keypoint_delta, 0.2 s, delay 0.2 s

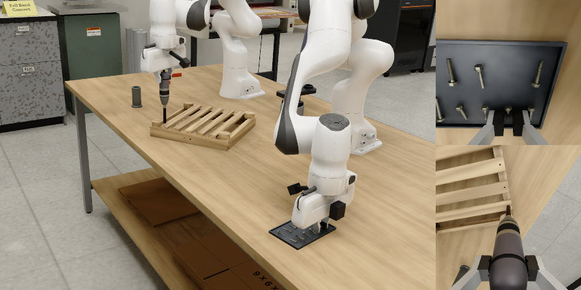R -177 429 1635, 0 100 0, -57 0 -82, 35. L 274 642 1031, 0 100 0, 75 0 66, 9. Camera 658, 1 38 92, 100 -3 0

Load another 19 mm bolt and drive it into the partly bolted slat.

R500508500480500471519499528 L500500500503500503497500497
